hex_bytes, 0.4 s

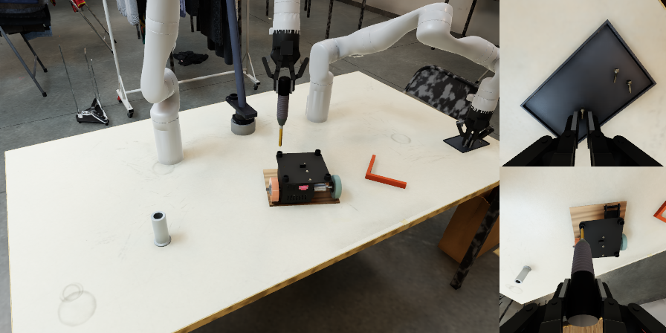R 104 447 1020, 0 94 -34, 100 -1 -2, 33. L 843 759 1226, 0 100 1, 95 0 -30, 10. Camera 787, 1 59 81, 100 -1 0

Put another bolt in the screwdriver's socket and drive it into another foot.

800800800800800800B917FD7F9807800800800FFF
